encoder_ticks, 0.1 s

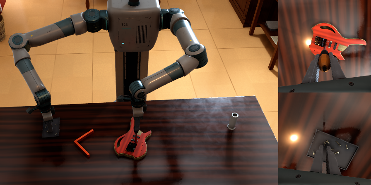R joints 73 73 -100 102 -101 66 104, 493 -510 27, -1 0 -100, -95 -30 1, 9. L joints 98 9 -108 83 -80 74 -18, 639 -22 191, 0 -1 -100, -100 -2 0, 27. Torso joints 731. Base. Camera 1805 -134 1547, -72 7 -69, 8 100 3
2877,2883,909,3213,894,2794,3235,9,3163,2154,819,2987,1142,2896,1841,27,731,0,0,2048

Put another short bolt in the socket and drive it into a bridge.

2875,2882,908,3211,892,2790,3234,10,3164,2155,819,2988,1142,2896,1841,0,731,0,0,2048
